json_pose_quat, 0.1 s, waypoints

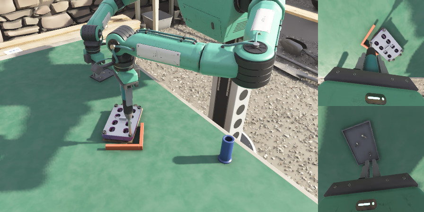R 504 -310 793, 1 0 -100, -13 99 0, 9. L 595 160 956, -1 0 -100, -16 -99 1, 34. Base. Camera 975 887 1527, -46 -66 -59, -82 57 0
{"right": {"position": [0.504, -0.310, 0.793], "rotation": [0.003, -0.065, 0.998, -0.001], "gripper": 0.009}, "left": {"position": [0.595, 0.160, 0.956], "rotation": [0.002, 0.997, -0.082, -0.007], "gripper": 0.034}, "base": [0.000, 0.000, 0.000]}

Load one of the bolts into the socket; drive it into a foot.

{"right": {"position": [0.504, -0.309, 0.794], "gripper": 0.010}, "left": {"position": [0.595, 0.160, 0.954], "rotation": [-0.002, 0.997, -0.082, -0.004], "gripper": 0.024}}
